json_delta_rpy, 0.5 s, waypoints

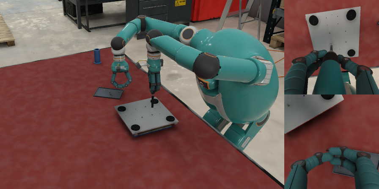R 471 -285 69, 5 26 -96, 89 -46 -8, 0, tips 0 -5 129, 12 3 130, -12 2 130. L 433 -36 194, 0 1 -100, -24 -97 -1, 22, tips 0 20 145, 12 -19 146, -12 -20 146. Base. Camera 1090 1040 913, -42 -75 -52, -88 48 2

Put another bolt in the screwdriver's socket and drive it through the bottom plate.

{"right": {"position": {"x": -18.2, "y": 91.7, "z": 57.1}, "rotation": {"roll": 36.1, "pitch": 9.9, "yaw": -10.2}, "thumb": {"thumb_x": 0.0, "thumb_y": 4.0, "thumb_z": -3.0}, "index": {"index_x": 0.0, "index_y": -3.2, "index_z": -2.1}, "middle": {"middle_x": 0.0, "middle_y": -3.4, "middle_z": -1.9}}, "left": {"position": {"x": 0.0, "y": -11.6, "z": 74.2}, "rotation": {"roll": -0.3, "pitch": 0.5, "yaw": -14.4}, "grip": 0.06, "thumb": {"thumb_x": 0.0, "thumb_y": -32.8, "thumb_z": -18.0}, "index": {"index_x": 0.0, "index_y": 23.5, "index_z": -10.4}, "middle": {"middle_x": 0.0, "middle_y": 27.0, "middle_z": -12.9}}, "base": {"forward": 0.1, "left": -0.1, "turn_left": 0.0}}
